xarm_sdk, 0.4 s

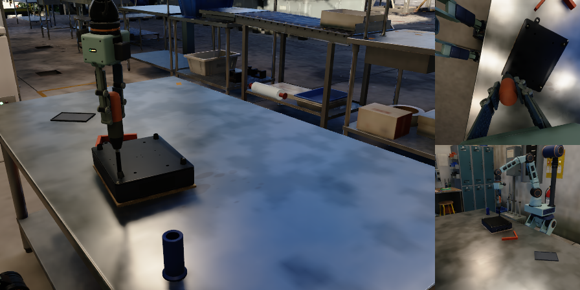R 431 -129 236, 0 5 -100, 86 51 3, 36. Base. Camera 85 -1018 532, 54 75 -38, 81 -59 -1
arm.set_servo_cartesian([430.8, -129.0, 235.9, 178.5, -2.3, 120.9])
arm.set_gripper_position(224)
base.move(0.0, 0.0, 0.0)

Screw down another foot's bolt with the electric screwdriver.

arm.set_servo_cartesian([432.6, -130.0, 231.0, 179.1, -2.0, 120.8])
arm.set_gripper_position(166)
base.move(0.0, -0.2, 0.0)
